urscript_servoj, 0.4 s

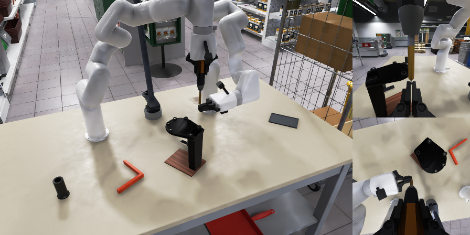R joints -82 -33 109 60 32 106 51, 355 129 411, 0 -1 -100, -20 -98 1, 30. L joints 103 8 -117 155 80 100 27, 355 147 221, 0 -100 -5, -100 0 0, 2. Camera 1282 -328 856, -78 29 -55, 36 93 -3
servoj([-1.4284, -0.5738, 1.9076, 1.0471, 0.5501, 1.8439, 0.8979]) # right
rq_move(169) # right
servoj([1.8038, 0.1448, -2.0430, 2.7021, 1.3955, 1.7480, 0.4654]) # left
rq_move(250) # left

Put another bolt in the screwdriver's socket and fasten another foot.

servoj([-1.4144, -0.5655, 1.9023, 1.0660, 0.5531, 1.8232, 0.8987]) # right
rq_move(197) # right
servoj([1.8510, 0.3463, -2.0883, 2.6995, 1.4238, 1.8182, 0.5374]) # left
rq_move(255) # left
